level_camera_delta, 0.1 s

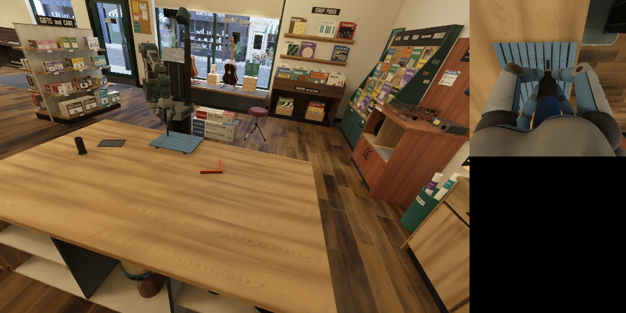R -433 538 1335, -1 100 2, 85 0 53, 25, tips 0 -23 155, 23 0 155, 0 22 156, -21 0 156. Base. Camera 695, 5 51 86, 99 -10 0

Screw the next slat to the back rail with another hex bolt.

R500497499500500500485t499516492i475498485m493477487r527498484
